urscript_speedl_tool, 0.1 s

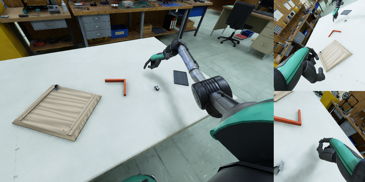R 141 463 628, 0 100 -2, -84 1 55, 0, tips 32 78 94, 28 110 122, 5 41 64, -10 38 58, -22 37 55. L -427 190 161, 0 100 0, -31 0 -95, 17, tips 17 -24 106, 17 -70 108, 7 -44 74, -10 -40 66, -22 -40 59. Base. Head -27 40. Camera 523, 5 73 68, 100 -6 0

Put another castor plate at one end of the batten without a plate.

speedl(in_tool([-0.003, 0.003, 0.036, -0.04, 0.01, 0.00]), a=5) # right
rq_move(255) # right
set_thumb([0.000, 0.000, 0.000]) # right
set_index([0.000, 0.000, 0.000]) # right
set_middle([0.000, 0.000, 0.000]) # right
set_ring([0.000, 0.000, 0.000]) # right
set_little([0.000, 0.000, 0.000]) # right
speedl(in_tool([0.000, 0.000, 0.000, 0.00, 0.00, 0.00]), a=5) # left
rq_move(210) # left
set_thumb([0.000, 0.000, 0.000]) # left
set_index([0.000, 0.000, 0.000]) # left
set_middle([0.000, 0.000, 0.000]) # left
set_ring([0.000, 0.000, 0.000]) # left
set_little([0.000, 0.000, 0.000]) # left
set_base([0.000, 0.000, 0.00])
set_head([0.00, 0.00])
